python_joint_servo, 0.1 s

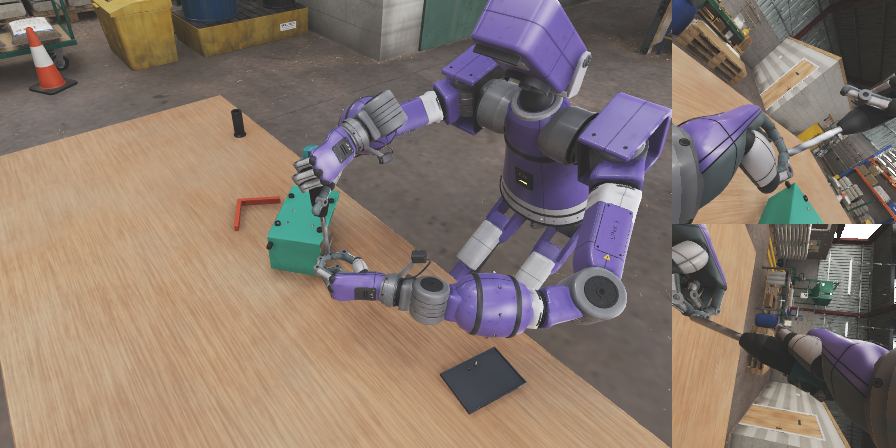R joints 102 23 -46 104 14 -89 -16, 667 -131 365, 63 -59 -51, 73 67 13, 0, tips 64 96 79, 21 32 79, 5 30 72, -11 24 54. L joints 89 29 -65 78 138 -17 10, 639 -59 219, -11 -99 -5, -99 11 -1, 0, tips 18 -39 106, 19 -51 108, 7 -45 63, -10 -43 56. Torso joints 362. Base. Camera 1009 461 845, -46 -61 -65, -79 61 0
right.servo_j([1.788, 0.409, -0.801, 1.807, 0.237, -1.556, -0.279])
right.gripper.move(0.000)
right.move_thumb(0.064, 0.096, 0.079)
right.move_index(0.021, 0.032, 0.079)
right.move_middle(0.005, 0.030, 0.072)
right.move_ring(-0.011, 0.024, 0.054)
left.servo_j([1.545, 0.509, -1.128, 1.366, 2.417, -0.297, 0.179])
left.gripper.move(0.000)
left.move_thumb(0.018, -0.039, 0.106)
left.move_index(0.019, -0.051, 0.108)
left.move_middle(0.007, -0.045, 0.063)
left.move_ring(-0.010, -0.043, 0.056)
torso.move(0.362)
base.move(0.000, 0.000, 0.000)

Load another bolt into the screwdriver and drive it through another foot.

right.servo_j([1.792, 0.407, -0.794, 1.805, 0.247, -1.563, -0.283])
right.move_thumb(0.064, 0.095, 0.080)
right.move_index(0.022, 0.032, 0.073)
right.move_middle(0.005, 0.031, 0.066)
right.move_ring(-0.011, 0.027, 0.051)
left.move_thumb(0.019, -0.044, 0.103)
left.move_index(0.021, -0.046, 0.105)
left.move_middle(0.007, -0.045, 0.062)
left.move_ring(-0.010, -0.043, 0.057)
